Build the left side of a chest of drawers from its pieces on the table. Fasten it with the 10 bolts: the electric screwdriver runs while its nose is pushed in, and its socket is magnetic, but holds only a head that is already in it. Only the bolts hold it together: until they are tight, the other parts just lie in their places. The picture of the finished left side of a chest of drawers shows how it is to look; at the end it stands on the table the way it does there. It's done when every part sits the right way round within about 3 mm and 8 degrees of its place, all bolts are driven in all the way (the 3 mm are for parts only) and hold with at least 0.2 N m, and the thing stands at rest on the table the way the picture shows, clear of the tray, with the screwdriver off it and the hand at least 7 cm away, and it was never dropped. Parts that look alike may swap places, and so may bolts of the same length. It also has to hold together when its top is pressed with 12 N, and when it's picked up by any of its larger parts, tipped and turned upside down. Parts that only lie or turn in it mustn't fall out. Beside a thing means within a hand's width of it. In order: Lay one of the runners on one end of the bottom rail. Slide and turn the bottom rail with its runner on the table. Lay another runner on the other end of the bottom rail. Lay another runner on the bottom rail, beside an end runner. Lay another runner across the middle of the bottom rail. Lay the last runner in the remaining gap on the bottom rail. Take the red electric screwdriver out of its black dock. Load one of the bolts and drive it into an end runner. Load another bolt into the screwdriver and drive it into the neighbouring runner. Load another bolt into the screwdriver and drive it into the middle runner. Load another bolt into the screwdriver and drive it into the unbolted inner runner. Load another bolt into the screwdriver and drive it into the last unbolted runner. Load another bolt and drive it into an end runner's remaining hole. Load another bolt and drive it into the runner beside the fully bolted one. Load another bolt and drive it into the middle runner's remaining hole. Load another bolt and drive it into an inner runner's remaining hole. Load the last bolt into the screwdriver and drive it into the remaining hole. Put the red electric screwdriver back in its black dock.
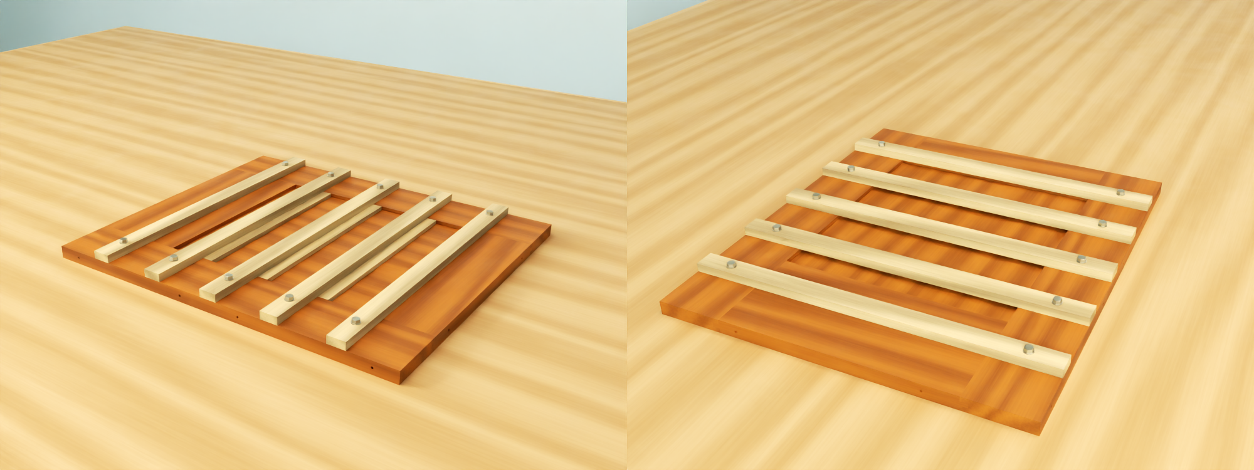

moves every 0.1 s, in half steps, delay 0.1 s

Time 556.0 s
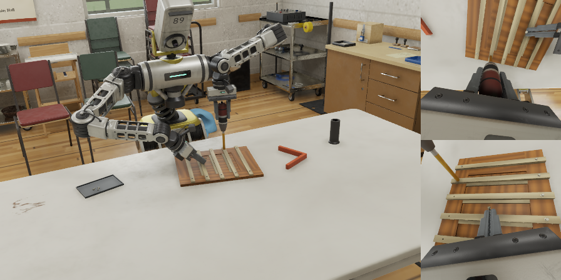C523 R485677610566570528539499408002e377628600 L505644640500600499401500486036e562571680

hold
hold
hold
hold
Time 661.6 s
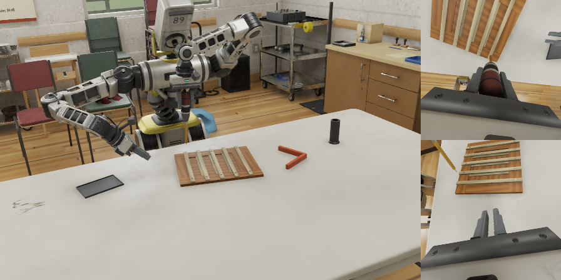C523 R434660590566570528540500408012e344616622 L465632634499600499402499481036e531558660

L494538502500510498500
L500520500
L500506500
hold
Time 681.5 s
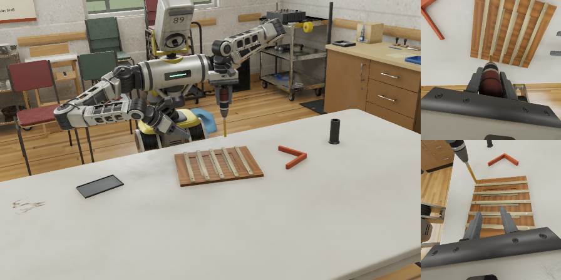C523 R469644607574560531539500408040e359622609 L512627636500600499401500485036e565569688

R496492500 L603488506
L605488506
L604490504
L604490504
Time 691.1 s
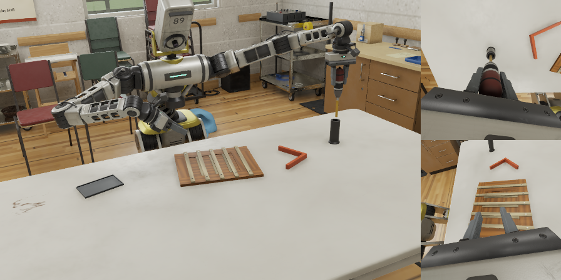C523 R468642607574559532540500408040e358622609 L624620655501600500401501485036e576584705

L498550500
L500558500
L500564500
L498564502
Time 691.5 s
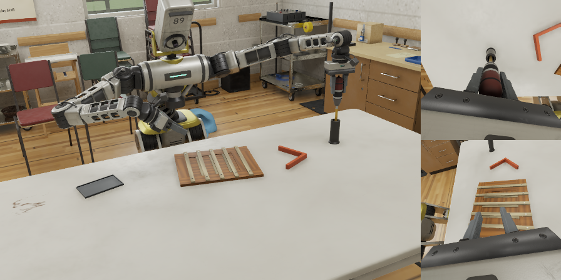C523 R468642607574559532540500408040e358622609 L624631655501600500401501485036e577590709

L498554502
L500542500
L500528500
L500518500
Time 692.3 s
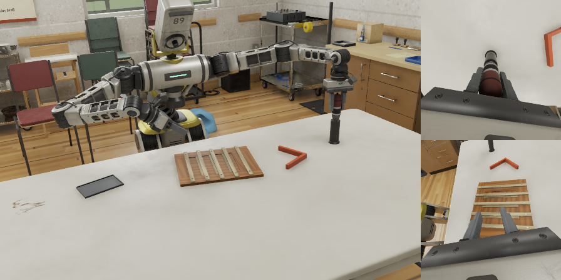C523 R468642607574559532540500408040e358622609 L624646655501600500401501485036e578594711

hold
hold
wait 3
L500500498498502500524
hold
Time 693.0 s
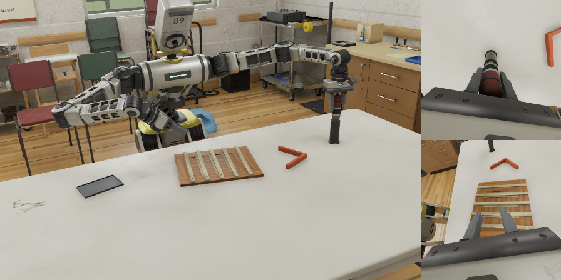C523 R468642607574559532540500408040e358622609 L624646655501600500401501486054e578594711

hold
hold
hold
L500484500
L500464500
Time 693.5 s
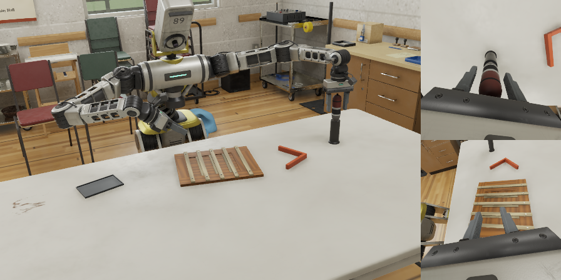C523 R468642607574559532540500408040e358622609 L624646655500600500401500486060e578594711

L500442498e495474490
L500428500
L500420500
L498422502
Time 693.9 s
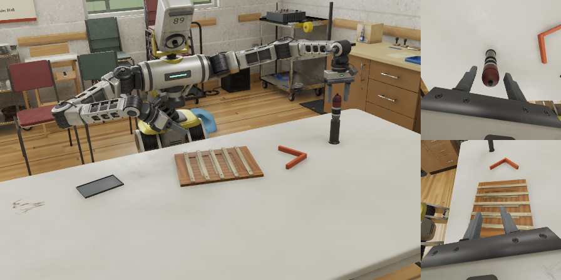C523 R468642607574559532540500408040e358622609 L624632655500600500401500486060e577588709

L477436511
L449456525
L448476527
L459490520
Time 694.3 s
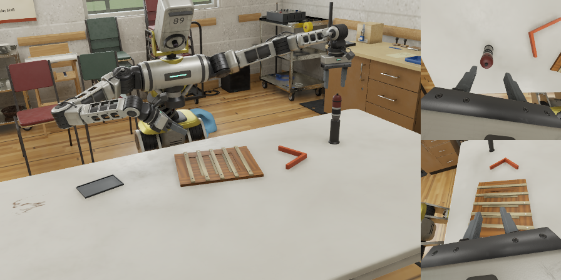C523 R468642607574559532540500408040e358622609 L617620658501600500401501486060e577587716

R500500498 L475500510
L490502505
hold
hold
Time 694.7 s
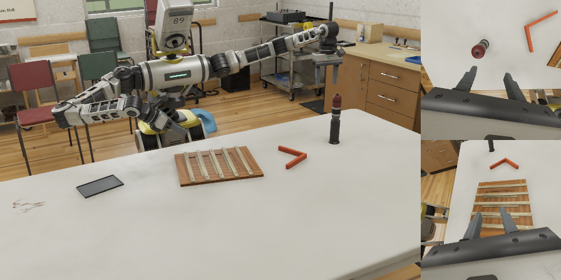C523 R468642607574559532540500408040e358622609 L613619660501600500401501486060e577589718

hold
hold
hold
hold
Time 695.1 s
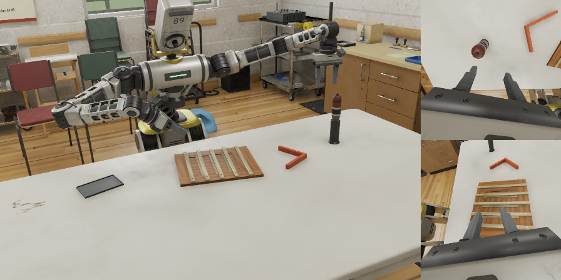C523 R468642607574559532540500408040e358622609 L613620660501600500401500486060e577589718

hold
hold
hold
hold
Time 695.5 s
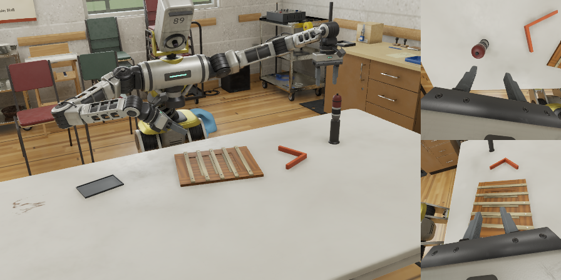C523 R468642607574559532540500408040e358622609 L613620660500600500401500486060e577589718

done
